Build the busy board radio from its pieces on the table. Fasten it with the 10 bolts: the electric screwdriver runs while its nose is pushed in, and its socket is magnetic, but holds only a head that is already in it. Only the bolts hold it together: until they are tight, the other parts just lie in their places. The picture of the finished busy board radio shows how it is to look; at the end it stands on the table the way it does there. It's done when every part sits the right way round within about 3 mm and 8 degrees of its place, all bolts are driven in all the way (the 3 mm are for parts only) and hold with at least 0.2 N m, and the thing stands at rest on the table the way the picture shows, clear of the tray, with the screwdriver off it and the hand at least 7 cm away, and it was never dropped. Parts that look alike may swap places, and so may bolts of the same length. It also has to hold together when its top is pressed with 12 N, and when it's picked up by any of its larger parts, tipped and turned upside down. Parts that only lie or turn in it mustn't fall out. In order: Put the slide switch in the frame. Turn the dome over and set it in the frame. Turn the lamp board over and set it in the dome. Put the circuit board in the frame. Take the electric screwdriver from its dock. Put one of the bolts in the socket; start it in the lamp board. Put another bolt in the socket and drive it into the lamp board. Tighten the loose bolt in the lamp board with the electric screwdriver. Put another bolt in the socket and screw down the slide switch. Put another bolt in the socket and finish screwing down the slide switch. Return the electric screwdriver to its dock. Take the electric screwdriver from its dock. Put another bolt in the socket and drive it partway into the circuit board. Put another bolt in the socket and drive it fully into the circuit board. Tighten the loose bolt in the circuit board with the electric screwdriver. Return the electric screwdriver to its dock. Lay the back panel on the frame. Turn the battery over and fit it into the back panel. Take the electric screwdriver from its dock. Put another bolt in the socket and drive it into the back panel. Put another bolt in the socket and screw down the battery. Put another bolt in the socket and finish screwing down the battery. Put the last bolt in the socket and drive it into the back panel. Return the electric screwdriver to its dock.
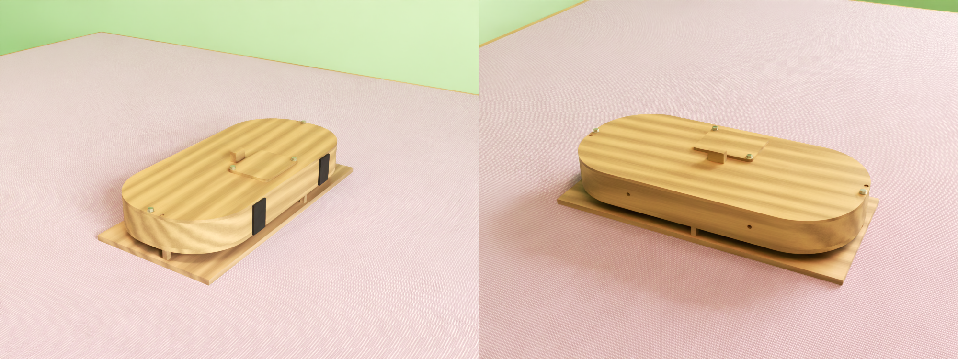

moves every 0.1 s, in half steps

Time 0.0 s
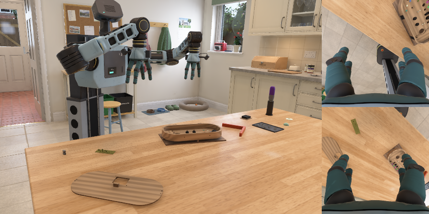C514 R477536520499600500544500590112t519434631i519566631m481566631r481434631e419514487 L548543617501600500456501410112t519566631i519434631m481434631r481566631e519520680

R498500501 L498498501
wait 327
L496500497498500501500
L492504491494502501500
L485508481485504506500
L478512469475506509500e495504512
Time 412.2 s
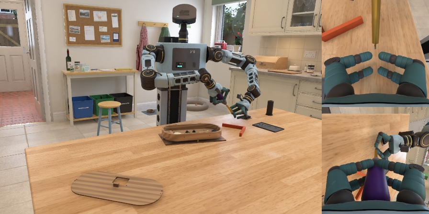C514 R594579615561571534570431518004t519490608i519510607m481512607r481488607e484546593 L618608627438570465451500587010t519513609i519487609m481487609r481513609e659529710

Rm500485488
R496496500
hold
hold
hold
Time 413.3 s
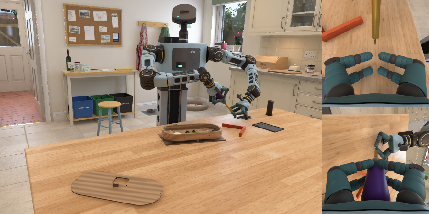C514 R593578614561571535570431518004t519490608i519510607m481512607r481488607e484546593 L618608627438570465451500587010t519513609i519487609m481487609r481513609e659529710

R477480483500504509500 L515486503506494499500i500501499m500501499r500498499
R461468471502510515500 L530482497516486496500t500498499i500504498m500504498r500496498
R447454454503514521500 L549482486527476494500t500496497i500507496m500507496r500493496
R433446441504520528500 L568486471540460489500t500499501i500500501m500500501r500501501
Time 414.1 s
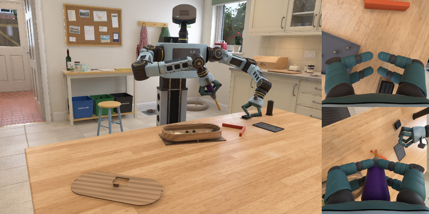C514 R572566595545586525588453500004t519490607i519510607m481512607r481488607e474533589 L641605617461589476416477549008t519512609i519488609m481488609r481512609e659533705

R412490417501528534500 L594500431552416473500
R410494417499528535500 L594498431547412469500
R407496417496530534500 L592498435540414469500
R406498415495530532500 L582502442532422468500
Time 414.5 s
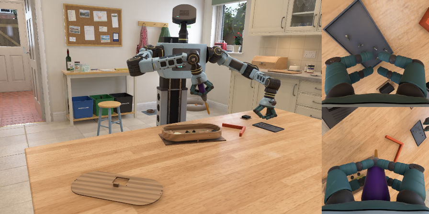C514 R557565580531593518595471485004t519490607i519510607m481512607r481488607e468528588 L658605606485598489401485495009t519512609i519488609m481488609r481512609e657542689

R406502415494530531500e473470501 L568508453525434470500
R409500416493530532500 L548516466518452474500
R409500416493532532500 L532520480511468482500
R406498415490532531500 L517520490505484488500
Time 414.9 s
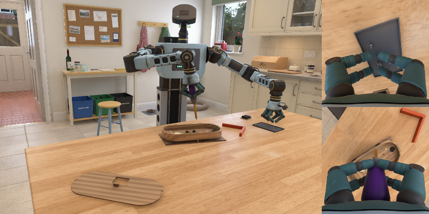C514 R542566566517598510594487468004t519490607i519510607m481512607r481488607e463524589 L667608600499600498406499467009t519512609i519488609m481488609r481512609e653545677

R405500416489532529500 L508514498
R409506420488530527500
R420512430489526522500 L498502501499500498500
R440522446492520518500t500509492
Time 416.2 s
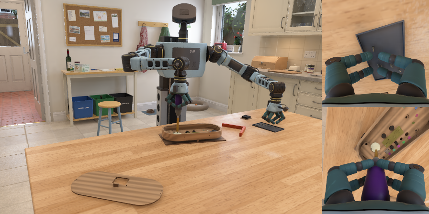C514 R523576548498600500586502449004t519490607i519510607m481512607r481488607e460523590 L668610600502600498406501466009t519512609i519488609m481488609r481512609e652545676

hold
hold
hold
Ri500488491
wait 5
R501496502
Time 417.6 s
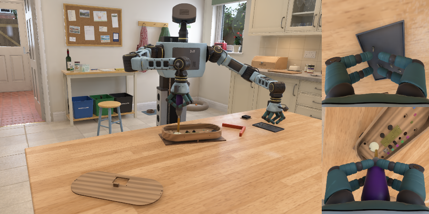C514 R525576547498600500586502449004t519490607i519510607m481512607r481488607e462523589 L668610600502600498406501466009t519512609i519488609m481488609r481512609e652545676

R504504495
R502506499
R498506501
R498504501i500488490
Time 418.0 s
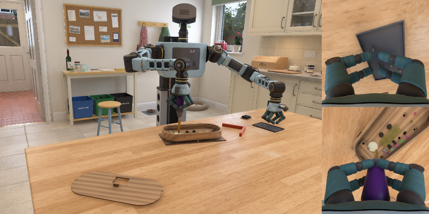C514 R525577546498600500586502449004t519490607i519510607m481512607r481488607e463523589 L668610600502600498406501466009t519512609i519488609m481488609r481512609e652545676

hold
hold
hold
hold
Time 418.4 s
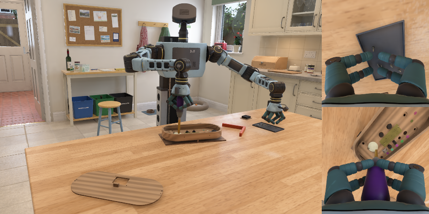C514 R525577546498600500586502449004t519490607i519510607m481512607r481488607e463524589 L668610600502600498406501466009t519512609i519488609m481488609r481512609e652545676

hold
hold
hold
hold
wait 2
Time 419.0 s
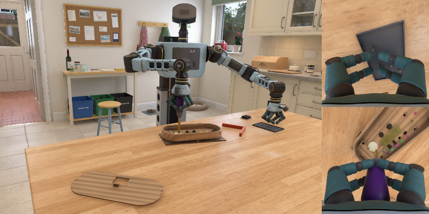C514 R525577546498600500586502449004t519490607i519510607m481512607r481488607e463524589 L668610600502600498406501466009t519512609i519488609m481488609r481512609e652545676

R499498503
R499500503
hold
R499500503
hold
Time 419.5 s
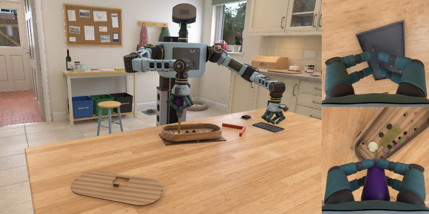C514 R525578546498600500586502449004t519490607i519510607m481512607r481488607e463524589 L668610600502600498406501466009t519512609i519488609m481488609r481512609e652545676

hold
hold
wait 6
R498498501t500509493
R498500501
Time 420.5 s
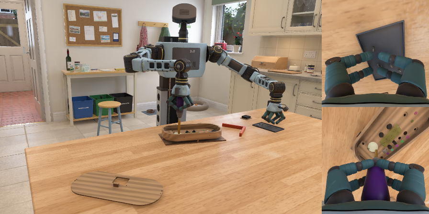C514 R525578546498600500586502449004t519490607i519510607m481512607r481488607e463524589 L668610600502600498406501466009t519512609i519488609m481488609r481512609e652545676

hold
hold
hold
hold
hold
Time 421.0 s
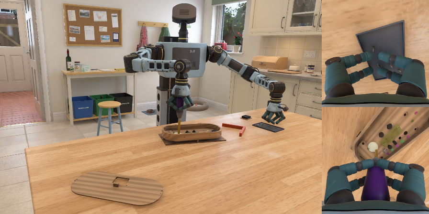C514 R525578546498600500586502449004t519490607i519510607m481512607r481488607e463524589 L668610600502600498406501466009t519512609i519488609m481488609r481512609e652545676

hold
hold
hold
R498498501
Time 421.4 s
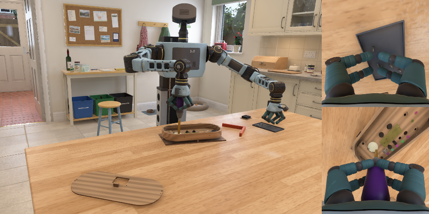C514 R525578546498600500586502449004t519490607i519510607m481512607r481488607e463524589 L668610600502600498406501466009t519512609i519488609m481488609r481512609e652545676

hold
R497500502
hold
R499500503
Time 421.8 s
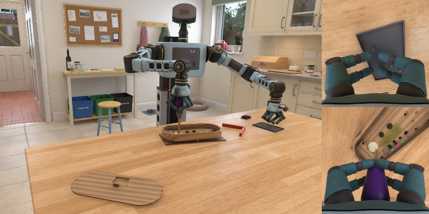C514 R525578546498600500586501449004t519490607i519510607m481512607r481488607e463524589 L668610600502600498406501466009t519512609i519488609m481488609r481512609e652545676

R498500501
R496500497
R495500498
hold
R499500503
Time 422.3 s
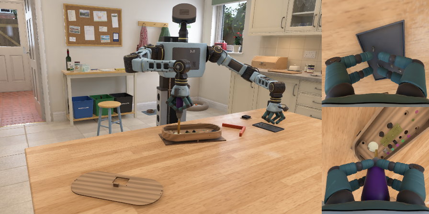C514 R525578545498600500586502449004t519490607i519510607m481512607r481488607e463524589 L668610600502600498406501466009t519512609i519488609m481488609r481512609e652545675

R501500506
R504500507
R504500507
R503500505
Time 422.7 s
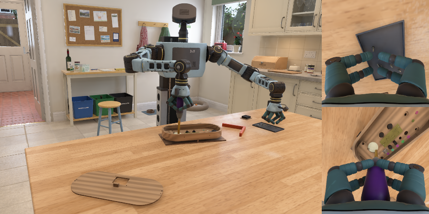C514 R525579546498600500586502449004t519490607i519510607m481512607r481488607e463524589 L667610600502600498406501466009t519512609i519488609m481488609r481512609e652545675

hold
R499500503
R497500499
R498500497
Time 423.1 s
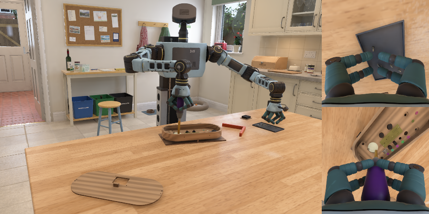C514 R525579546498600500586502449004t519490607i519510607m481512607r481488607e463524589 L667610600502600498406501466009t519512609i519488609m481488609r481512609e652545675

R500500496
R503500496
hold
R499500503
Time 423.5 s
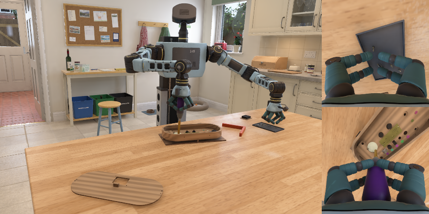C514 R526579545498600500586502449004t519490607i519510607m481512608r481488607e464524589 L668610600502600498406501466009t519512609i519488609m481488609r481512609e652545675

R496500505
R492502507
R491502508
hold
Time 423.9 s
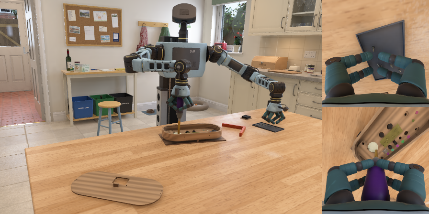C514 R525579546498600500586502449004t519490607i519510607m481512607r481488607e463524589 L668610600502600498406501466009t519512609i519488609m481488609r481512609e652545675

hold
R500502500
R502502499
hold
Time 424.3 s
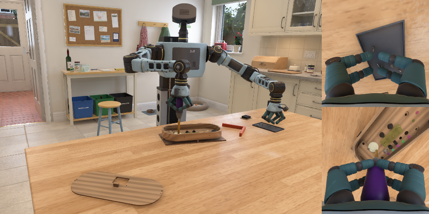C514 R525579546498600500586501449004t519490607i519510607m481512607r481488607e463525589 L668610600502600498406501466009t519512609i519488609m481488609r481512609e652545675

R501502502
R501504502
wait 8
R498504501
hold
R498506501m500485489
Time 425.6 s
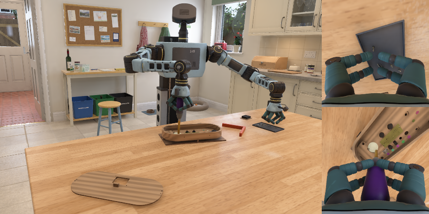C514 R525579546498600500586502449004t519490607i519510607m481512607r481488607e463525589 L668610600502600498406501466009t519512609i519488609m481488609r481512609e652545675

hold
hold
hold
hold
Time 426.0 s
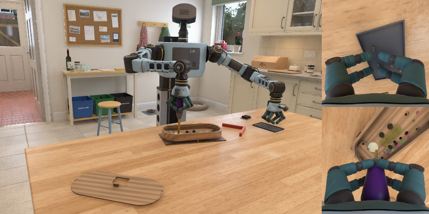C514 R525579546498600500586502449004t519490607i519510607m481512607r481488607e463525589 L668610600502600498406501466009t519512609i519488609m481488609r481512609e652545675

hold
R498506501
hold
hold
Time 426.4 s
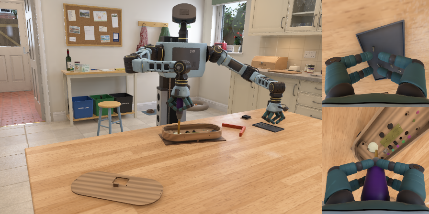C514 R525579546498600500586502449004t519490607i519510607m481512607r481488607e463525589 L668610600502600498406501466009t519512609i519488609m481488609r481512609e652545675

hold
hold
hold
R501506502
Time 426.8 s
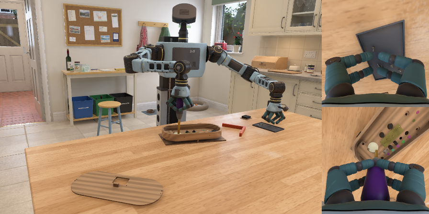C514 R525579546498600500586502449004t519490607i519510607m481512607r481488607e463525589 L668610600502600498406501466009t519512609i519488609m481488609r481512609e652545675

hold
hold
R498504501
hold
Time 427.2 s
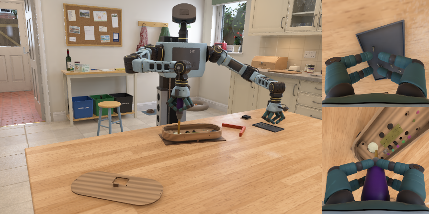C514 R525580546498600500586502449004t519490607i519510607m481512607r481488607e463525589 L668610600502600498406501466009t519512609i519488609m481488609r481512609e652545675

R498504501
hold
hold
hold
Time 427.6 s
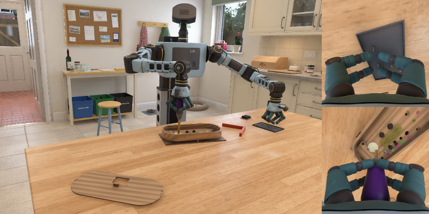C514 R525580546498600500586502449004t519490607i519510607m481512607r481488607e463525589 L668610600502600498406501466009t519512609i519488609m481488609r481512609e652545675

hold
hold
R498506501
hold
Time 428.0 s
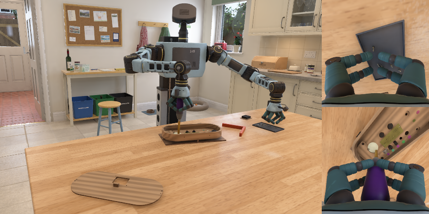C514 R525580546498600500586502449004t519490607i519510607m481512607r481488607e463525589 L668610600502600498406501466009t519512609i519488609m481488609r481512609e652545675

hold
hold
hold
R499506503
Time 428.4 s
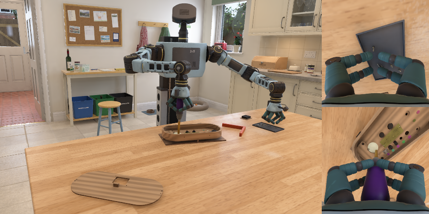C514 R525580546498600500586502449004t519490607i519510607m481512607r481488607e463525589 L668610600502600498406501466009t519512609i519488609m481488609r481512609e652545675

hold
hold
hold
R500506500i500488489
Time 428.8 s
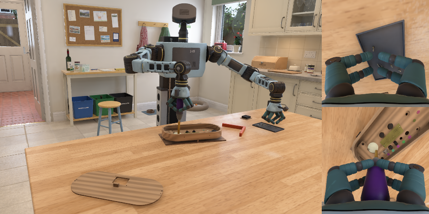C514 R525580546498600500586502449004t519490607i519510607m481512607r481488607e463525589 L668610600502600498406501466009t519512609i519488609m481488609r481512609e652545675

hold
hold
hold
hold
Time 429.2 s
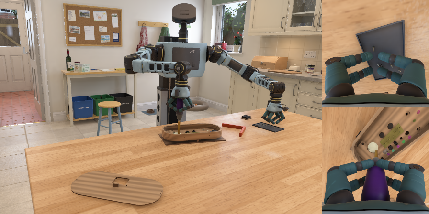C514 R525580546498600500586502449004t519490607i519510607m481512607r481488607e464525589 L668610600502600498406501466009t519512609i519488609m481488609r481512609e652545675

R499506503
hold
hold
hold
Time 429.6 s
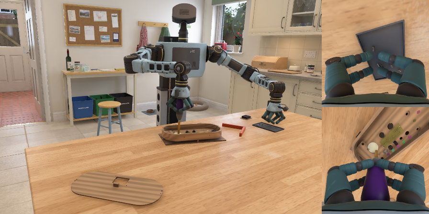C514 R525580546498600500586502449004t519490607i519510607m481512607r481488607e463525589 L668610600502600498406501466009t519512609i519488609m481488609r481512609e652545675

hold
hold
hold
hold
